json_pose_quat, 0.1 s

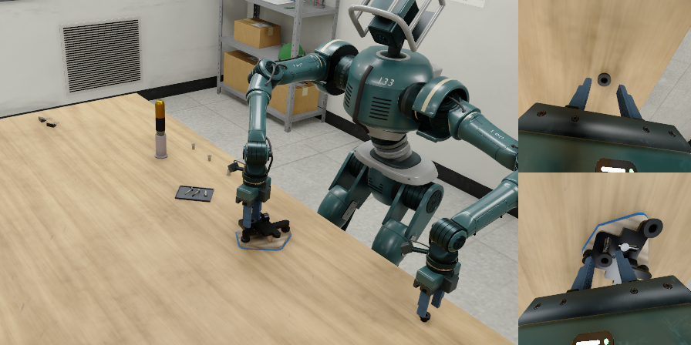R 544 6 67, 0 0 -100, -94 -35 0, 39. L 396 512 45, 0 0 -100, -100 -1 0, 47. Base. Camera 1401 1041 948, -57 -67 -48, -78 62 6
{"right": {"position": [0.544, 0.006, 0.067], "rotation": [0.001, 0.821, -0.571, 0.001], "gripper": 0.039}, "left": {"position": [0.396, 0.512, 0.045], "rotation": [0.001, 0.710, -0.704, -0.001], "gripper": 0.047}, "base": [0.000, 0.000, 0.000]}

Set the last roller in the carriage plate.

{"right": {"position": [0.544, 0.006, 0.068]}, "left": {"position": [0.396, 0.512, 0.044]}}
